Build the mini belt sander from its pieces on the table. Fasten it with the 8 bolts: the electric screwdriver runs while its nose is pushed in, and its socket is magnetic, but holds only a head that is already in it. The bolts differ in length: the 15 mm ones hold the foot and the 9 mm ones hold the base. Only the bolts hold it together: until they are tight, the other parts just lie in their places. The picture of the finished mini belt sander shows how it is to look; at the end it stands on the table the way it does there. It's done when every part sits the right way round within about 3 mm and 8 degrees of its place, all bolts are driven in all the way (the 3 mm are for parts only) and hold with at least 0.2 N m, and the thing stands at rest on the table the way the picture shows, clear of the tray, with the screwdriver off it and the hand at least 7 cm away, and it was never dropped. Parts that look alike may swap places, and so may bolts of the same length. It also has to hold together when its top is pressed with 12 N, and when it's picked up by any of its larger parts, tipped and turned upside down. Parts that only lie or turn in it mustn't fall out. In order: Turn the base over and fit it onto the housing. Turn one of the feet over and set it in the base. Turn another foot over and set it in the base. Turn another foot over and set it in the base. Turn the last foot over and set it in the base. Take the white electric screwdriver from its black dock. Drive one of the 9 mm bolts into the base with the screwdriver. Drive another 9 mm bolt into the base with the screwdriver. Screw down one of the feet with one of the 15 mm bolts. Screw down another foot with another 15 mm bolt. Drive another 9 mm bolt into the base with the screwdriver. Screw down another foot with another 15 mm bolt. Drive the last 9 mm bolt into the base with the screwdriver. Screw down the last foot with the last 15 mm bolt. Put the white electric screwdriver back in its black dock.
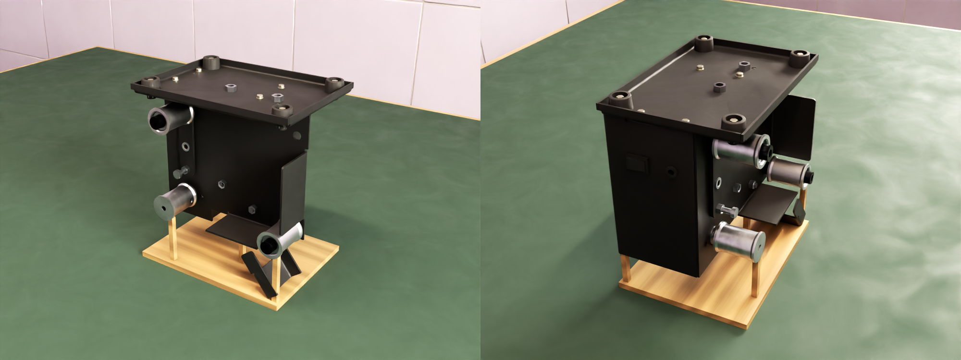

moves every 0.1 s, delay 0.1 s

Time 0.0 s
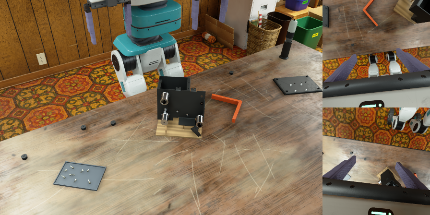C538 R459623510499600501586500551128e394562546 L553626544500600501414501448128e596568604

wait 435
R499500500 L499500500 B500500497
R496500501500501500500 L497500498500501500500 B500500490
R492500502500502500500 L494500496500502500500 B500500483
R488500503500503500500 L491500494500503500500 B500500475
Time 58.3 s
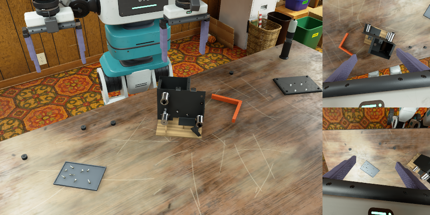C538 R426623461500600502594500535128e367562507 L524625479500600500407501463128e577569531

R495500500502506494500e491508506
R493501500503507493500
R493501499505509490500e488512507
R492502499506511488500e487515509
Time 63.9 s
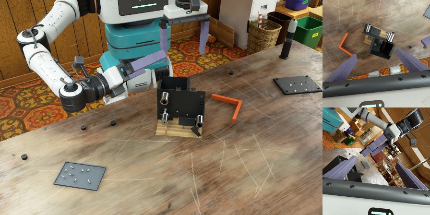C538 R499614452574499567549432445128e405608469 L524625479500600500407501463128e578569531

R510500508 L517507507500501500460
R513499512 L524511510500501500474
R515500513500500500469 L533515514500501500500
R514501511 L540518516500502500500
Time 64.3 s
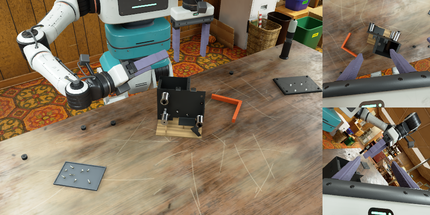C538 R504614457574499567549432445081e405609469 L533630483500600500407500464082e587572537

R510500508 L543519517500502500500
R506499505 L543520518501502500500
L543520519501502500500e525514532
Re500497499 L543520519500502499500
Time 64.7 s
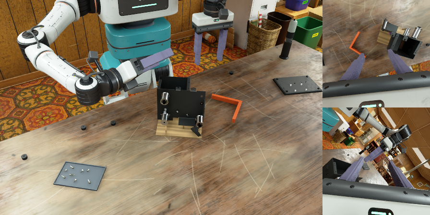C538 R507614460574499567549432445080e405609469 L549637490500600500406500467076e597578547

L544519519500502499500
L543518519501503500500
L542519519
L542520520500502499500e513512535
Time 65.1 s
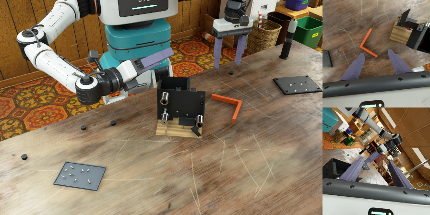C538 R508614460574499567549432445080e405608469 L569646498500600500404500471076e607585563

L543520520500502499500
L544519520500502500500
L544520520500502500500
L543519519500502499500
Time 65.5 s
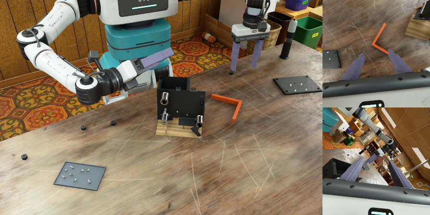C538 R508614460574499567549432445080e405608469 L587655507500600500404500474076e612591579

L542518520500502499500
L542519520501502499500
L543520520501502499500
L543521519500502500500
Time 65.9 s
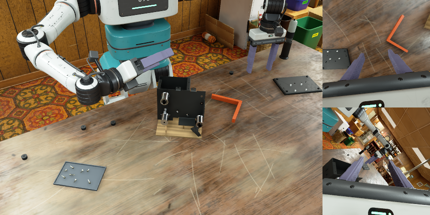C538 R508614460574499567549432445080e405608469 L609664517500600501403500477076e613598593

L543520519500502500500
L543519519500502499500
L543519518500502499500e499501510
L542519517500502499500
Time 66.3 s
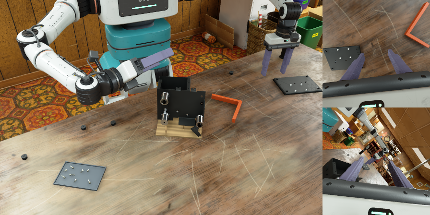C538 R508614460574499567549432445080e405608469 L625672525499600501402499480076e612600599

L542519518500502499500
L542519519500502499500
L541519518499502499500
L537520516499502499500
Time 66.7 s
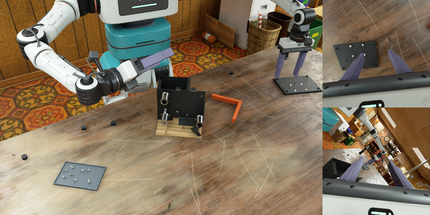C538 R508614460574499567549432445080e405608469 L646682534499600501401499484076e612601600

L531520513500502499500
L524519510
L515517506
L509514504
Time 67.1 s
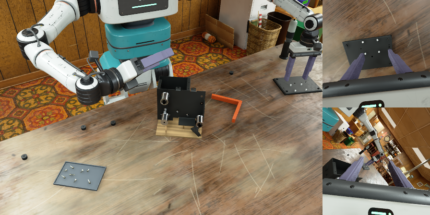C538 R508614460574499567549432445080e405608469 L659690540499600500401499486076e613604596

L504510501
L501505500
hold
hold
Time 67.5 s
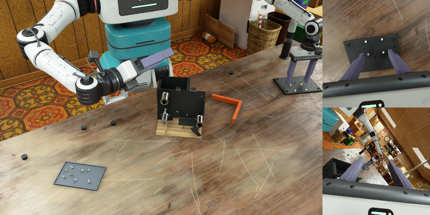C538 R508614460574499567549432445080e405608469 L660694540500600500401500486076e613604594

L500500500
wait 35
L500501500
hold
L500502500
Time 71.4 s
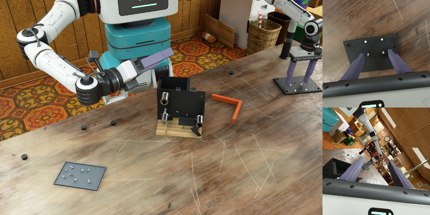C538 R508614460574499567549432445080e405608469 L660694540500600500401500486076e613604595

L500504500500501500500
L501506500
L501506500
L501505500
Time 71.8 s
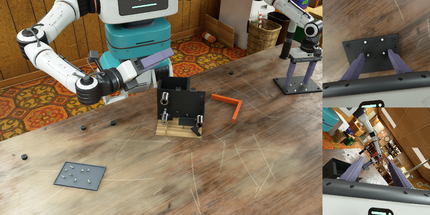C538 R508614460574499567549432445080e405608469 L660696540500600500401500487076e613605594

L500504500
L500503500
hold
hold
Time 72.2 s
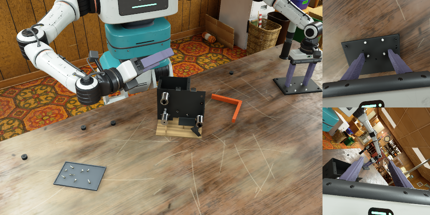C538 R508614460574499567549432445080e405608469 L660698540500600500401500487076e613605593

L500500499500500500460
L500500499500500500460
L500500500500500500460
L500500500500500500460
L500500500500500500490
L500500500500500500490
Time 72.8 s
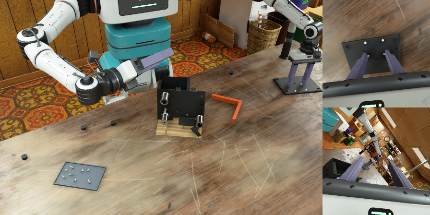C538 R508614460574499567549432445080e405608469 L660698540500600500401500487057e613605593

L500500500500500500490
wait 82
L500499500
R500501500502500502500 L500497500
R500501500504500504500 L499492500
R500501500507500506500 L498486499499501501500
R500502500509500508500 L492479497498503502500
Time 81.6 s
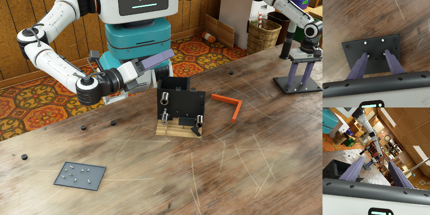C538 R508615460574499567552438441080e405607469 L660695540500600500401500487057e613605594

R500503500511500509500 L485475495497504502500
R499502500511500509500 L476473493495506504500
R499502500509500508500 L468472491493508506500
R500501500507500506500 L462472488491509507500
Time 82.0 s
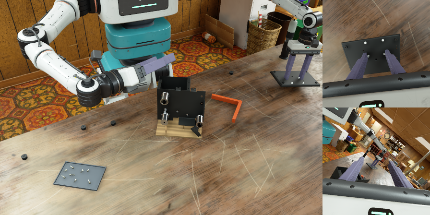C538 R508616460574499567559454434080e405607469 L652685538495600494400494495057e612603600

R500501501504500504500 L457472486490510508500
R500501501502500502500 L455471486490511509500
L455470486490512509500
L455470486490511508500
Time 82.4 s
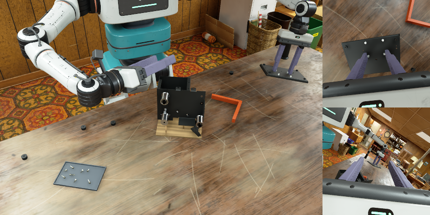C538 R508616460574499567561461431080e405607469 L631672531479596480403482515057e610601611

L454470486489510507500
L454471486488510507500
L455471486488510507500
L455471486488510507500
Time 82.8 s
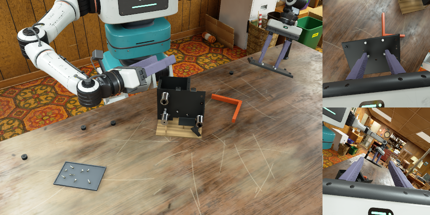C538 R508616460574499567561461431080e405607469 L614661526468590469407478531057e608600616

L454470487487510506500
L455470488486510506500e495504510
Re500497500 L456470488486509506500
L457471487487509505500e497503505
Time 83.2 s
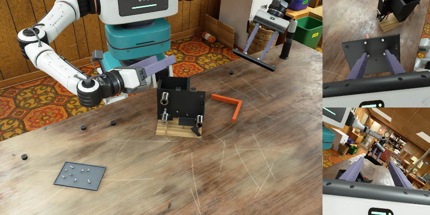C538 R508616460574499567561461431080e405607469 L594649520455579458415478549057e606601621

L457471485486509505500
L456474482485508505500
L456476479485507505500
L455480477485507504500
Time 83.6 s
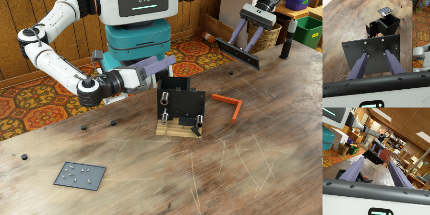C538 R508616460574499567561461431080e405607469 L574637513445566449424485563057e605602622

L456483474484506504500
L456484472484506504500
L456485471484506504500e509496477
L457486471484505503500
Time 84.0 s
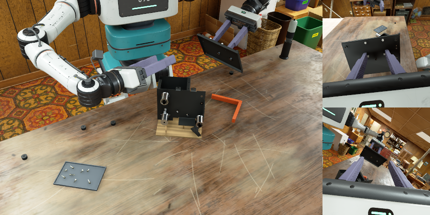C538 R508616460574499567561461431080e405607469 L555630501436550441431497573057e608601616

L459486471484505503500e509496469
L459486471484504503500
L458486471484503503500e507499461
L457488472483503502500
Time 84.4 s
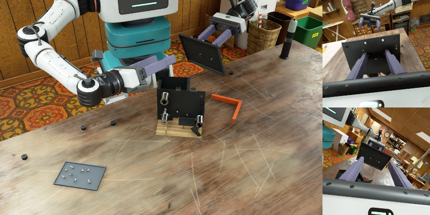C538 R508616460574499567561461431080e406606469 L534623487429530436437514576057e612600598

L458486472483502502500
L458487474483502502500
L459486475483502502500
L464488478485501502500
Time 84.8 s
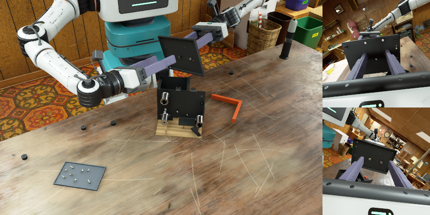C538 R508616460574499567561461431080e406605469 L517619477427514433439530573057e613604584

L471490481488501502500
L480493486491501502500
R500500500 L488495491494500501500
L494497496
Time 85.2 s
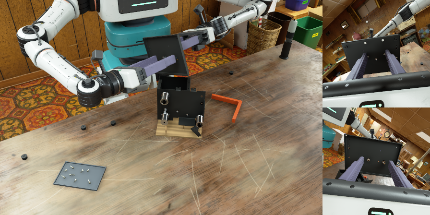C538 R508616460574499567561461431080e406605469 L506615469425501433439540569057e609612569

hold
L500499500499500501500
hold
hold
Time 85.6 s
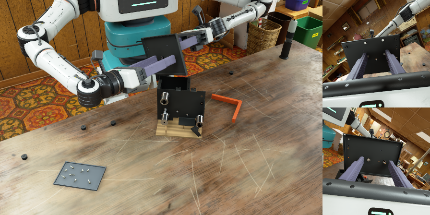C538 R508616460574499567561461431080e406605469 L505615469426500433439540568057e609614567

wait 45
R501500501
R503500502
R504499504
R505499505
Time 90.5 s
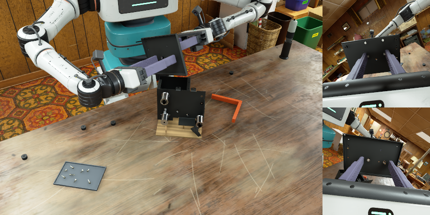C538 R508616460574499567561461431080e406605468 L505615469426500433439540568057e609614567

R504499504
R503500503
R503500502
hold
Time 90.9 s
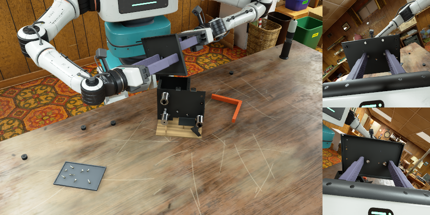C538 R510616462574499567561461431080e406605468 L505615469426500433439540568057e609614567

hold
R500500500500500500460
R500500500500500500460
R500500500500500500460
R500500501500500500460
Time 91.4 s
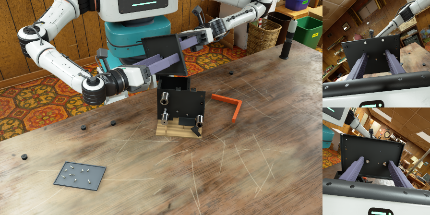C538 R511616462574499567561461431064e406605468 L505615469426500433439540568057e609614567

R500500500500500500490
R500500500500500500490
R500500500500500500490
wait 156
L499499500500500500519
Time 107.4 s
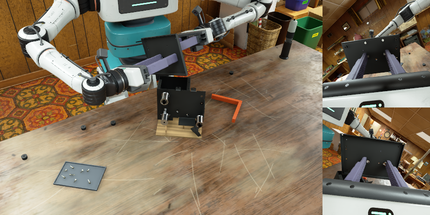C538 R511616462574499567561461431064e406606468 L505615469426500433439540568057e609614567

hold
hold
hold
hold
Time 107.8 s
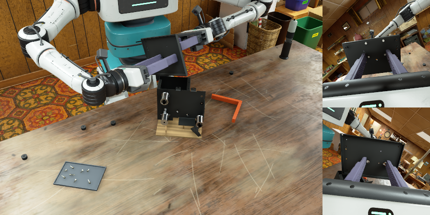C538 R511617462574500567562461432064e407606468 L505614469426500433439541568076e609613567

hold
R499497500500500499500 L500502501
R498497498 L502502502
R496498496500500500500 L505500504
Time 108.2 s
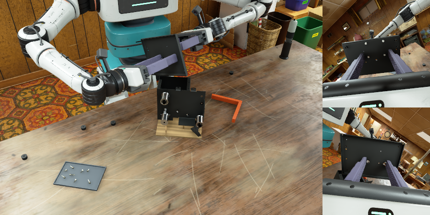C538 R510616461574500567561460432064e406606468 L505615469426500433439540568076e609614567

R495499495499500501500 L509500507
R494501496497499502500 L514501512500501498500
R496504497495499504500 L518503517501502497500
R500507500493499507500 L524507521503502494460
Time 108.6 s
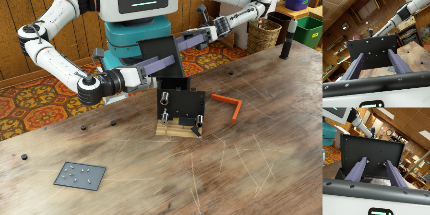C538 R508617459574506567563459435064e406604468 L511615474425502434441541569076e610617576

R504510505490498509500 L529512525504502491500
R507511508488497510500 L533514529505503489500e505483541
R509511508487497511500 L536517530507504487500
R508512508487497512500e508477499 L537517530507505486500
